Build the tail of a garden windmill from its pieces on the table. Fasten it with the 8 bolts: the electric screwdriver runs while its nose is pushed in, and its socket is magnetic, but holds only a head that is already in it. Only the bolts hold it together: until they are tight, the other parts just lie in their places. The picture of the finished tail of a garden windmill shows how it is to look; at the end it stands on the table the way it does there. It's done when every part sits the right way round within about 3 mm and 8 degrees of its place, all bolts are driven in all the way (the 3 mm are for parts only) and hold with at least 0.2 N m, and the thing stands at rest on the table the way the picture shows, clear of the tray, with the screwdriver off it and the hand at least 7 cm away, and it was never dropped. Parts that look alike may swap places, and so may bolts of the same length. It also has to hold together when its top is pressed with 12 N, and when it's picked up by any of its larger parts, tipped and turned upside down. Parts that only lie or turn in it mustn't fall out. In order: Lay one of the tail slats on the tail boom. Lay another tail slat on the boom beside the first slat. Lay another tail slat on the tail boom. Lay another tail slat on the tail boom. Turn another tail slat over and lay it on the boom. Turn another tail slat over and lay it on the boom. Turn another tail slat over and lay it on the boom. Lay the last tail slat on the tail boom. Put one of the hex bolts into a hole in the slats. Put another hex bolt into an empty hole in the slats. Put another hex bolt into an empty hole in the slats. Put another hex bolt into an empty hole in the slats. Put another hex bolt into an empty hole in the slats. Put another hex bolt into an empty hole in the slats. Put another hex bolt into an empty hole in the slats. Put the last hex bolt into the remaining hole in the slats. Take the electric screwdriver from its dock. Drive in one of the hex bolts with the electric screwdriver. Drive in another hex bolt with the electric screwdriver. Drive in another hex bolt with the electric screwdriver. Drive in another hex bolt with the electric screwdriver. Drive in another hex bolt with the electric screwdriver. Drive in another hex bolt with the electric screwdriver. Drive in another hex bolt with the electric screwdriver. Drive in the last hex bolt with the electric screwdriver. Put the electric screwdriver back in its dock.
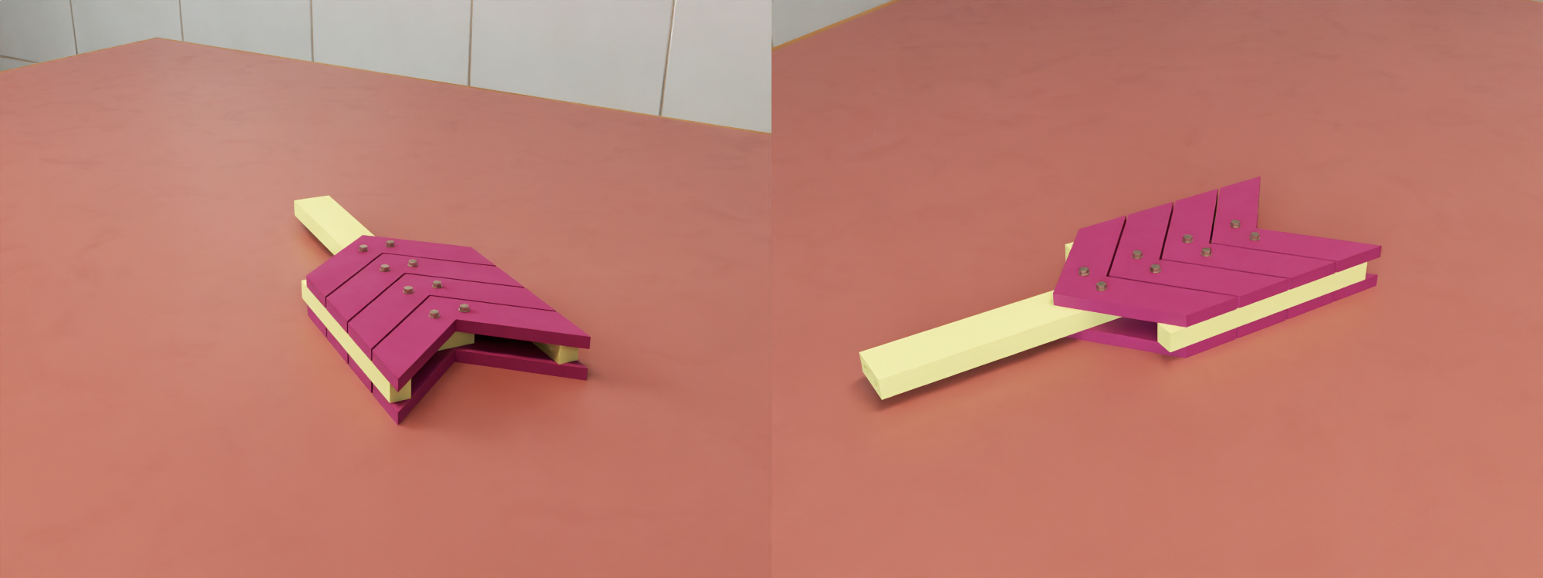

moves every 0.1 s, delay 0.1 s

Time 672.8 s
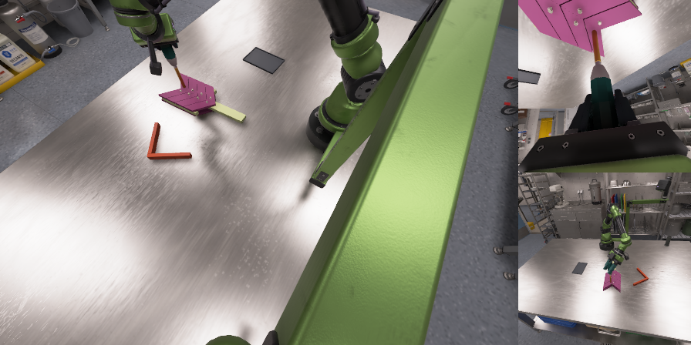C567 R426587394483571569403500476036e506515345

R501505500
hold
R500505500
hold
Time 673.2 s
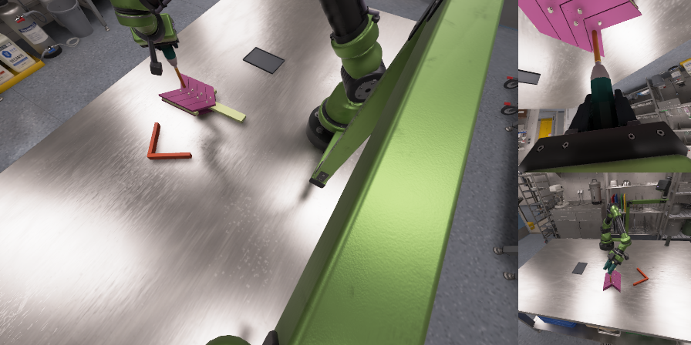C567 R426587394483571569403500476036e506514345

hold
hold
hold
hold
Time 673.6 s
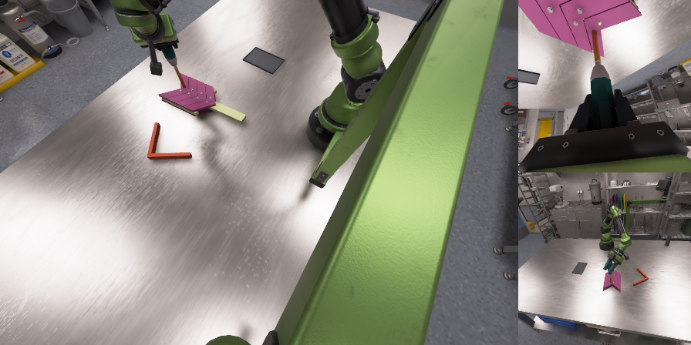C567 R426587394483571568403500475036e506515345

hold
hold
hold
hold
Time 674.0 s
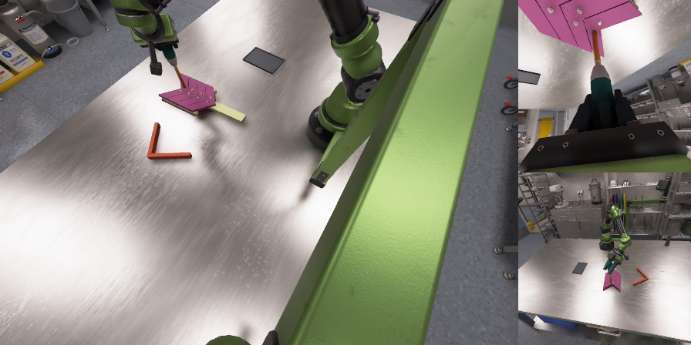C567 R426587395483571569403500476036e506515345

hold
hold
hold
hold
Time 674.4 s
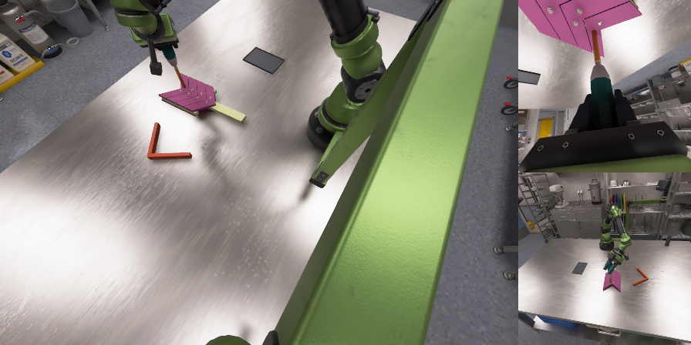C567 R426587395483571569403500476036e506515345

hold
hold
R501503499
R501500499
